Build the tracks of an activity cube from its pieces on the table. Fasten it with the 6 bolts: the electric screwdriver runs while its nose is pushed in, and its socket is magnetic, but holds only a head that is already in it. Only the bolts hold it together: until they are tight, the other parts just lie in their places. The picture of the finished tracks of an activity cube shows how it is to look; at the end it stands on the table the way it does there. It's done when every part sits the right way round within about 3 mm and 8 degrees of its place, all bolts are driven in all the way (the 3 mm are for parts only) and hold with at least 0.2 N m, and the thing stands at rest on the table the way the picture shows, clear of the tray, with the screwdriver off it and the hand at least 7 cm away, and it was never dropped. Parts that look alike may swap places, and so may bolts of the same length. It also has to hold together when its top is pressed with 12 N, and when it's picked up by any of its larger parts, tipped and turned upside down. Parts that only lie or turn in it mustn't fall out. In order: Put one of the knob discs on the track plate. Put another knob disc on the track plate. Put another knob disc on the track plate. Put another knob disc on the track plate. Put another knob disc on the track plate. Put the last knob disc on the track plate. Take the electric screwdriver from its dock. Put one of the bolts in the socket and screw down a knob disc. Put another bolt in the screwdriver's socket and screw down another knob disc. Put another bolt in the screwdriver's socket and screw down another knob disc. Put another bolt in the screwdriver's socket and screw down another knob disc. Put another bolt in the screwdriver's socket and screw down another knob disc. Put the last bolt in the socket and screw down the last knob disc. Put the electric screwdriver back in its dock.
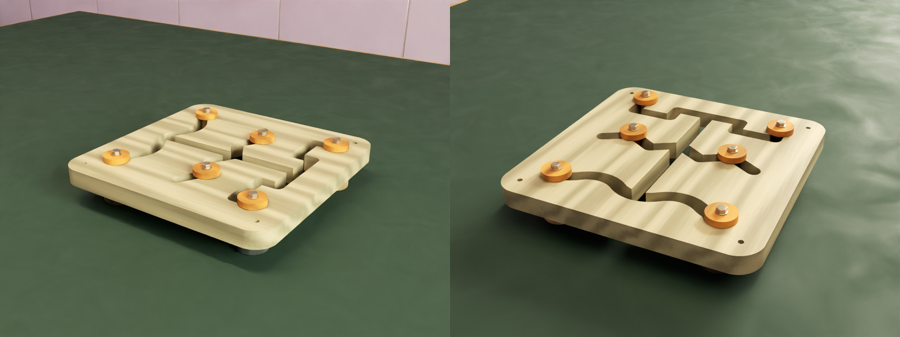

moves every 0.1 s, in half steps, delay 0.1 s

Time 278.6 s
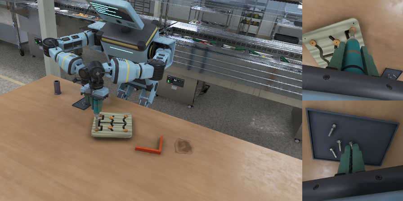C530 R418708588499600501507499600003e352634625 L448669506500600499410500543030e517620540

R504438499500480500500 L500506500
R506428491501460504500 L502510499
R509436473499436513500e524448468 L503512501
R513456454494418520500 L503512501
R515480442489410524500
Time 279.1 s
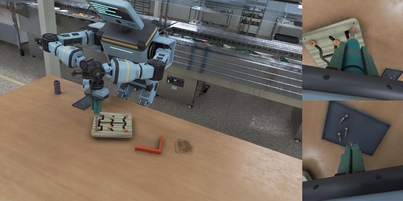C530 R419693584493600498469500595003e356622620 L448669507500600499410500543030e518620540

R517496441485408521500e535478465 L502510499
R519502445484408515500 L500510500
R519504449485406510500 L500510500
R519506452487406506500e498494504
R517504453489406502500
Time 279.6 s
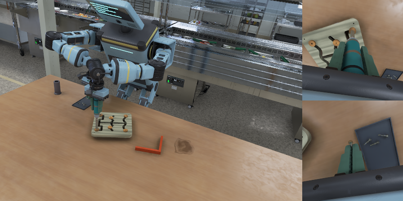C530 R424692570489596475407499537003e362619615 L448670507499600499410500543030e518620540

R520502458490404499500
R523504466492406498500e488502510
R522500471493414497500e495488503 L501508502
R519502474496418498500 L501510502e502504499
R517500472495424496500
